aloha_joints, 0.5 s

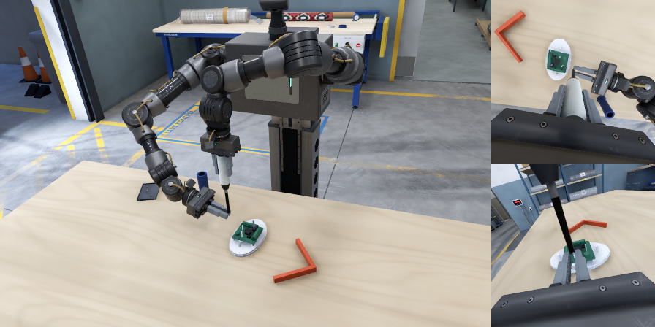R joints 68 32 -118 87 14 29 -118, 503 -25 81, 0 97 -25, 100 0 0, 10. L joints 114 -4 -111 89 -68 24 3, 501 -13 253, 0 0 -100, 0 -100 0, 30. Torso joints 734. Base. Camera 1323 507 865, -75 -40 -52, -43 90 -7
[1.984, -0.064, -1.936, 1.561, -1.181, 0.416, 0.060, 0.27, 1.188, 0.558, -2.058, 1.517, 0.237, 0.504, -2.066, 0.09, 0.734, 0.000, 0.000, 0.000]

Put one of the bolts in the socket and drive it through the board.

[1.997, 0.050, -1.918, 1.707, -1.188, 0.378, 0.085, 0.18, 1.314, 0.506, -2.136, 1.592, 0.145, 0.348, -2.009, 0.09, 0.732, 0.000, 0.000, 0.000]
